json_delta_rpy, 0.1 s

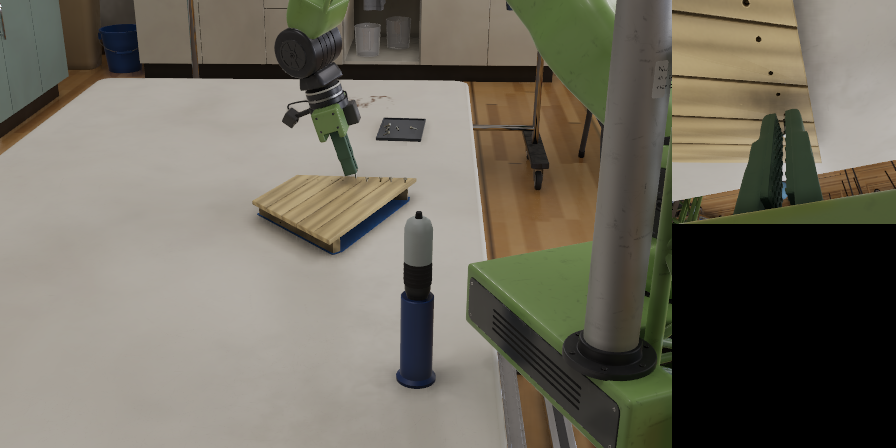R 748 153 803, -15 -27 -95, 89 -47 -1, 6. Base. Camera -717 714 1381, 86 -31 -39, -35 -94 -2

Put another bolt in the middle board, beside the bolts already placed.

{"arm": {"position": {"x": 0.2, "y": 0.2, "z": -1.7}, "grip": 0.00}}
